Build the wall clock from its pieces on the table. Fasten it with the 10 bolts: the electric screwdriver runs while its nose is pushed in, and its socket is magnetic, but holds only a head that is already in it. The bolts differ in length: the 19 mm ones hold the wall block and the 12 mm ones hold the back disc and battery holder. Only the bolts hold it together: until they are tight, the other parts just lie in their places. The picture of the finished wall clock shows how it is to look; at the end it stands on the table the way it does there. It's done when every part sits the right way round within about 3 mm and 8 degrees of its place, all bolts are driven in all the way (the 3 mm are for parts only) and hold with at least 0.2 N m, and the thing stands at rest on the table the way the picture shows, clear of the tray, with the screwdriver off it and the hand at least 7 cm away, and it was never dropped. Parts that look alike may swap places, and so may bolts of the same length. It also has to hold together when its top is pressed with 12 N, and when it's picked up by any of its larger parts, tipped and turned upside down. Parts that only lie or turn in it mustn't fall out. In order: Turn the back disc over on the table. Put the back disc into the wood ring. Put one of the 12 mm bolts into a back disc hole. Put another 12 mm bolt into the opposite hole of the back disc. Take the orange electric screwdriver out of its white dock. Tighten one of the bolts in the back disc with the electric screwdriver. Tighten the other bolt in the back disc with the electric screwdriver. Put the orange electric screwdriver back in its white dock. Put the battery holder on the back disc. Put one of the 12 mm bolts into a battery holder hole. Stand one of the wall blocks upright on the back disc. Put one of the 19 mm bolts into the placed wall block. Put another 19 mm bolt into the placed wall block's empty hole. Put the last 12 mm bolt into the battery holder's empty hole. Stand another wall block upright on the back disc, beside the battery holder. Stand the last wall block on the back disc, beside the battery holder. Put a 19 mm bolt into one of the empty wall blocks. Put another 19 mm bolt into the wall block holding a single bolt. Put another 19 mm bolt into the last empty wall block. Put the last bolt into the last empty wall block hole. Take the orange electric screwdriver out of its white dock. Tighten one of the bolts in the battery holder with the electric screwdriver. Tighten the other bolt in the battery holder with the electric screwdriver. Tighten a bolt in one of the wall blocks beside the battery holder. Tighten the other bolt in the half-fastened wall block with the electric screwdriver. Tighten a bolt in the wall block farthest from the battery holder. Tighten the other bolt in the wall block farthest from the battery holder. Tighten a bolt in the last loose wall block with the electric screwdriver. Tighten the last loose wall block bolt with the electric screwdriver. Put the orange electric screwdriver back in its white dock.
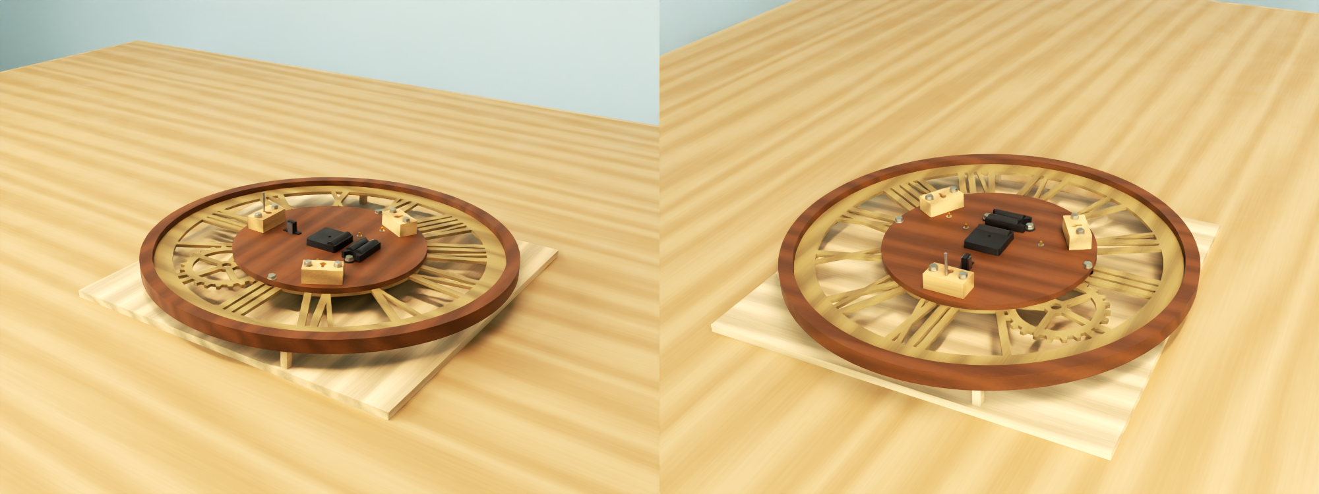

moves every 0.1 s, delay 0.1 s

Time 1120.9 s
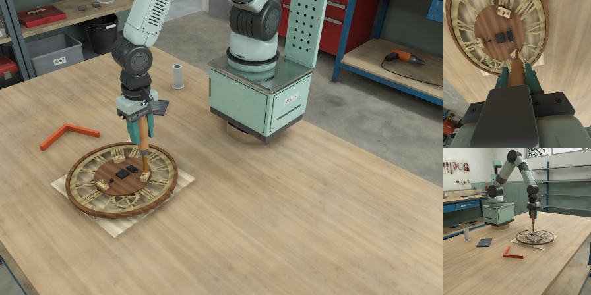C538 R453657461499600500569500573034e491533490

hold
hold
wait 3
Re514506481
R500494500500497500500
R501476500500489500500
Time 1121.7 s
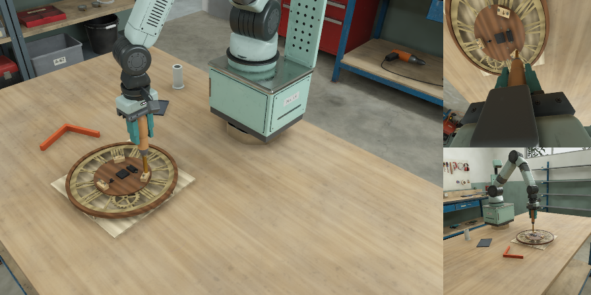C538 R453657461500600500569500573034e494533487

R501469501500487500500
R500479501
R500494500500498500500
hold
hold
